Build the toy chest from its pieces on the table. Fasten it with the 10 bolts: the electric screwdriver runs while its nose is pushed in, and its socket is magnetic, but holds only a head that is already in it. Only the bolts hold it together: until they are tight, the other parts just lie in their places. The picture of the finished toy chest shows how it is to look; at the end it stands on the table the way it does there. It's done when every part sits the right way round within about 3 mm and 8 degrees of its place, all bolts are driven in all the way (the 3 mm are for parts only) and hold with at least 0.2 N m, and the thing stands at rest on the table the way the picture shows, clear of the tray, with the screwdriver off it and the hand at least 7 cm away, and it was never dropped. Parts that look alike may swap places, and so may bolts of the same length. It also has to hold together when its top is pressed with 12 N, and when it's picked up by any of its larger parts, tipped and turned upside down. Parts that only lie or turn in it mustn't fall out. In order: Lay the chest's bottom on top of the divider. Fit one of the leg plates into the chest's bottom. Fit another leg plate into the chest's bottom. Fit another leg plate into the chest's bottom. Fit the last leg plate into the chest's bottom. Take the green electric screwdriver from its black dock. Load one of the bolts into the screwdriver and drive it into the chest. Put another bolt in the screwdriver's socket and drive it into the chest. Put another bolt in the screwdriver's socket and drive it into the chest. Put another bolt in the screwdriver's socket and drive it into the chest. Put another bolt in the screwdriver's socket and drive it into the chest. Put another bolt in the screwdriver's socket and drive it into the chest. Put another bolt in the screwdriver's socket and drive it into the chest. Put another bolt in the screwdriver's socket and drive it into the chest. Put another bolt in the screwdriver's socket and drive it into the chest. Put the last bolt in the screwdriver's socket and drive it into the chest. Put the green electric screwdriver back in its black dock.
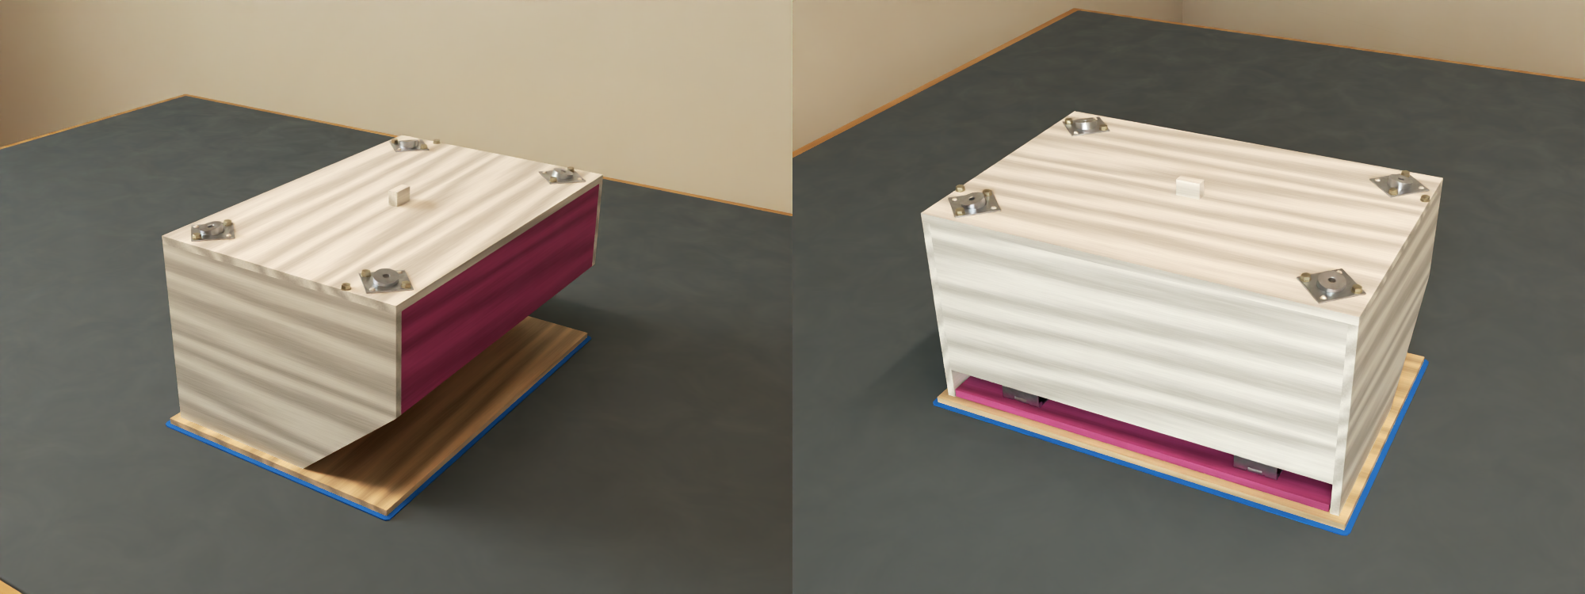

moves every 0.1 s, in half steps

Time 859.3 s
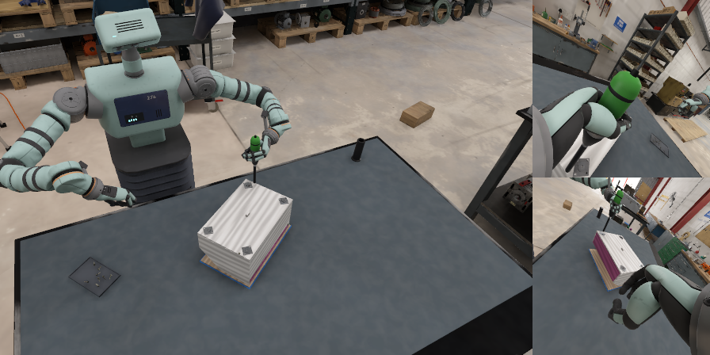C543 R403711439500598520600498506004t515527591i515551592m506536562e316695453 L492708498408524468466494594000t513465603i517460604m504462602e508712606

Lt506482492
L498502502
hold
hold
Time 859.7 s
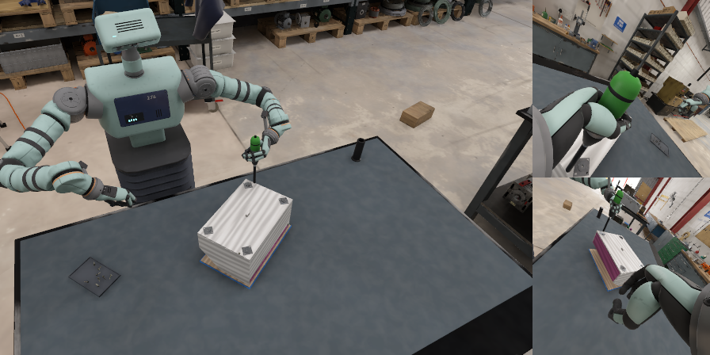C543 R403711439500598520600498506004t515527591i515551592m506536562e316695453 L492708498408524468466494594000t513465602i517460604m504462602e508712606

hold
hold
L500502500
hold
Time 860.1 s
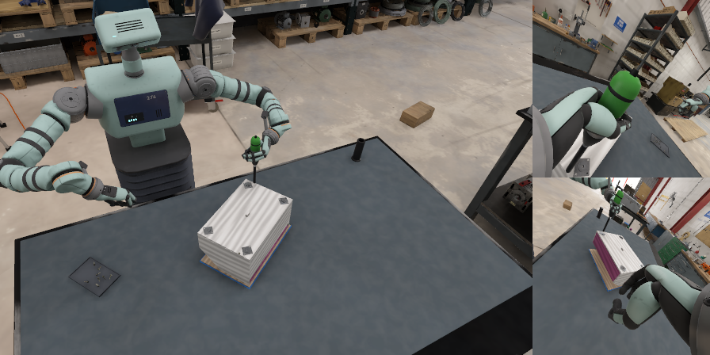C543 R403711439500598520600498506004t515527591i515551592m506536562e316695453 L492709498408524468466494594000t513465602i517460604m504462602e508712606

hold
hold
Lt506483493
L498502502
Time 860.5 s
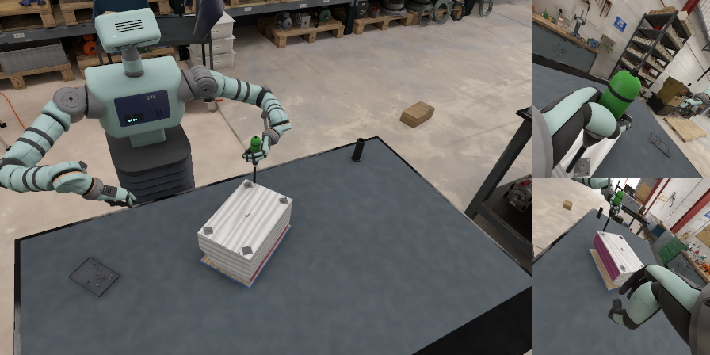C543 R403711439500598520600498506004t515527591i515551592m506536562e316695453 L492709498408524468466494594000t513465603i517460604m504462602e508712606

hold
hold
hold
L498502502
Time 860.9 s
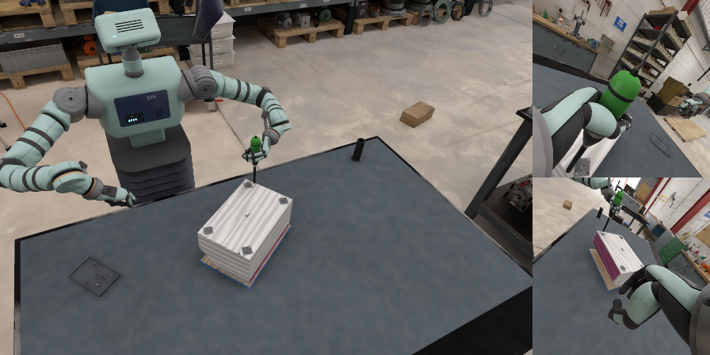C543 R403711439500598520600498506004t515527591i515551592m506536562e316695453 L492709498408524468466494594000t513465603i517460604m504462602e508712606

hold
L498502502
L498502502
hold
